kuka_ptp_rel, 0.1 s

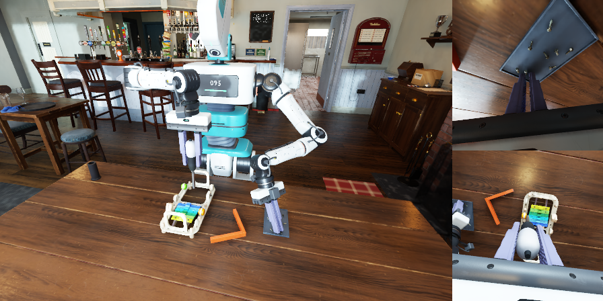R joints 100 5 -91 67 100 -94 62, 511 9 291, -1 0 -100, 0 -100 0, 34. L joints 31 44 -57 104 20 -89 95, 478 320 20, 36 35 -87, -70 71 0, 8. Torso joints 407. Base. Camera 1101 245 644, -88 -18 -45, -20 98 1

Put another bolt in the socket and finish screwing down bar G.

R: GRIP(24.4)
L: PTP_REL {A1 0.00, A2 -0.03, A3 -0.02, A4 -0.06, A5 -0.02, A6 0.04, A7 0.00}
L: GRIP(9.1)
